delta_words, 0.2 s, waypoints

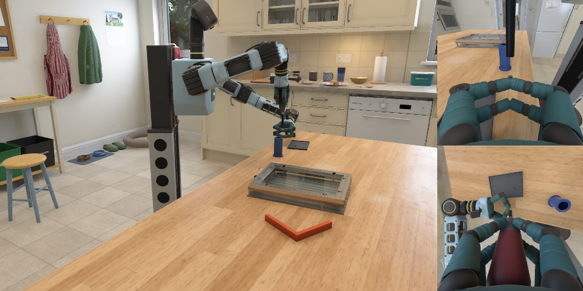R 302 250 1597, 11 97 23, -39 25 -89, 8, tips 19 -12 129, 19 12 129, -19 12 129, -19 -12 129. L 316 424 1629, -39 24 -89, -92 0 40, 0, tips 19 4 109, 19 -5 108, -19 -6 110, -19 6 110. Base. Camera 485, 0 28 96, 100 1 0

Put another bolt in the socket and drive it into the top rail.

R up 1 away 1 tipaway 0 close 8t498510496i503480490m503481490r503520490 L right 0 tipaway 0t500496497i500505496m500508495r500492495 B500500500
